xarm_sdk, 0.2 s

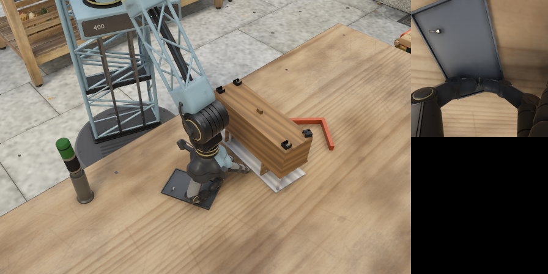R 776 80 766, -1 4 -100, -39 92 4, 8, tips 0 -17 157, 30 124 157, 0 14 160, -30 124 157. Base. Camera 1377 -184 1638, -65 28 -71, 39 92 0
arm.set_servo_cartesian([775.6, 80.0, 766.1, 177.8, 0.4, -156.9])
arm.set_gripper_position(42)
arm.move_thumb(0.0, -16.6, 157.0)
arm.move_index(30.3, 124.4, 157.3)
arm.move_middle(0.0, 14.3, 160.1)
arm.move_ring(-30.3, 124.5, 157.0)
base.move(0.0, 0.0, 0.0)

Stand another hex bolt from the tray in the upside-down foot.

arm.set_servo_cartesian([775.6, 80.3, 766.2, 177.7, 0.3, -156.8])
arm.set_gripper_position(45)
arm.move_thumb(0.0, -16.0, 158.4)
arm.move_index(30.3, 124.8, 157.2)
arm.move_middle(0.0, 14.6, 160.3)
arm.move_ring(-30.3, 124.8, 157.5)
base.move(0.0, 0.1, 0.0)
